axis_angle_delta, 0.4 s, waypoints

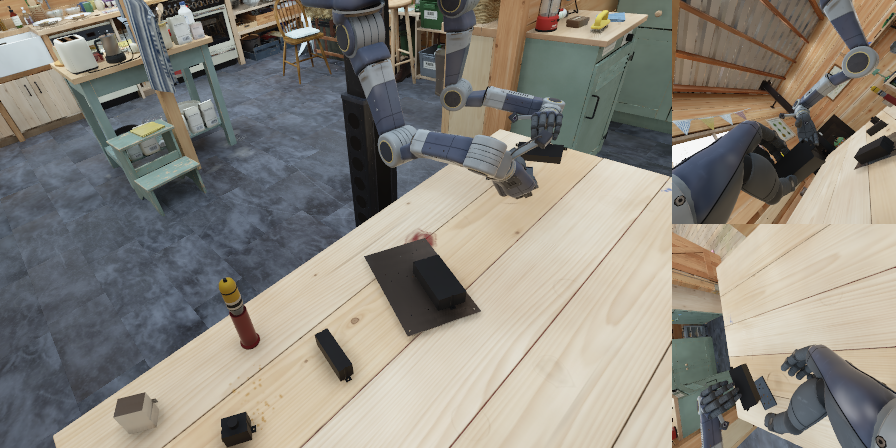R 508 -113 1014, -41 89 -19, 57 9 -82, 65, tips 15 6 125, 21 87 125, 4 87 125, -12 88 122, -27 90 109. L 456 78 970, 40 -79 -46, -3 49 -87, 27, tips 15 -25 124, 21 -68 125, 4 -67 125, -13 -66 122, -27 -64 109. Base. Camera 874 -965 1562, -63 47 -62, 67 74 -12

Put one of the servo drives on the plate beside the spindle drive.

right position: 1.1 3.1 -1.3; rotation: 0.62 0.65 -0.43 17.3; gripper: 6.6; thumb: 0.0 0.0 0.0; index: 0.0 0.0 0.0; middle: 0.0 0.0 0.0; ring: 0.0 0.0 0.0; little: 0.0 0.0 0.0
left position: 0.3 -3.9 1.3; rotation: -0.37 -0.64 -0.67 17.5; gripper: 1.3; thumb: 0.3 -3.2 -1.2; index: 0.0 2.0 -0.6; middle: 0.0 0.9 -0.3; ring: 0.1 0.4 -0.2; little: 0.0 0.0 0.0
base: 0.0 0.0 0.0
